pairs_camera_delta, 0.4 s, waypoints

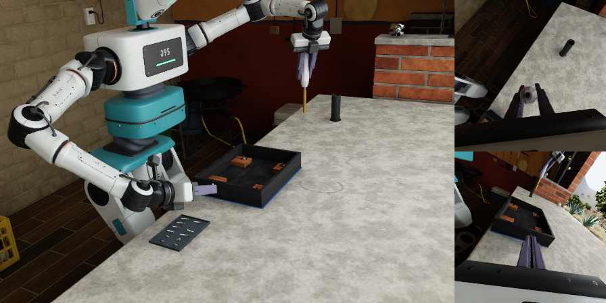R -46 106 1245, 64 1 77, 76 -9 -64, 2. L 282 -284 1637, -3 69 73, 98 -12 15, 28. Base. Camera 637, -5 -93 -38

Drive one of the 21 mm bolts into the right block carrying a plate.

R: position x=+8 y=-13 z=+12 rotation rx=+18.3 ry=+1.4 rz=+3.2 grip=-2 | L: position x=-61 y=+32 z=-73 rotation rx=-1.5 ry=-20.0 rz=-8.1 grip=-28 | base forward=+0 left=+0 turn_left=+0.0
